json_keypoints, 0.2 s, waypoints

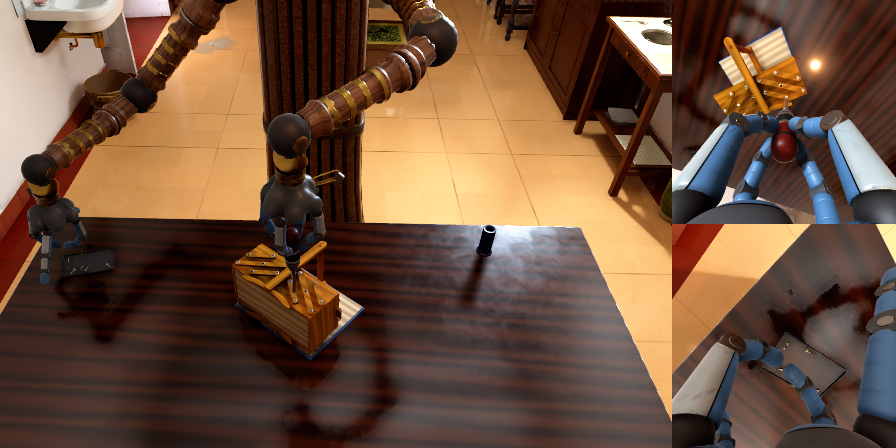R 514 -726 819, 0 -8 -100, -4 100 -8, 9, tips 0 -14 163, 146 0 158, -1 15 163, -146 0 157. L 804 -28 1121, -3 -2 -100, 33 94 -3, 28, tips 0 23 177, 22 0 177, 0 -24 178, -24 0 178. Base. Camera 1720 48 1982, -75 2 -66, 1 100 2
{"right": {"points": [514.8, -716.3, 938.4, 514.9, -741.0, 820.0, 513.7, -711.7, 817.5], "thumb": [0.0, -14.5, 162.5], "index": [145.8, 0.2, 157.8], "middle": [-0.6, 14.5, 162.6], "ring": [-146.1, 0.0, 157.3]}, "left": {"points": [807.8, -25.9, 1241.2, 811.6, -5.3, 1120.7, 795.9, -50.4, 1121.9], "thumb": [0.0, 23.0, 177.5], "index": [22.0, -0.4, 177.3], "middle": [0.4, -24.3, 178.1], "ring": [-24.0, -0.4, 177.7]}, "base": [0.0, 0.0, 0.000]}

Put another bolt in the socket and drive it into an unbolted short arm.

{"right": {"points": [514.5, -715.1, 932.7, 514.7, -740.3, 814.5, 513.5, -711.1, 811.9], "index": [145.8, 0.2, 157.9], "middle": [-0.6, 14.6, 162.5], "ring": [-146.2, 0.0, 157.3]}, "left": {"points": [806.7, -25.7, 1241.8, 808.2, -11.9, 1121.4, 797.2, -43.4, 1122.3], "thumb": [-2.0, -4.9, 159.5], "index": [-13.8, -1.4, 151.4], "middle": [-0.6, 18.6, 147.1], "ring": [16.0, -1.1, 149.7]}}
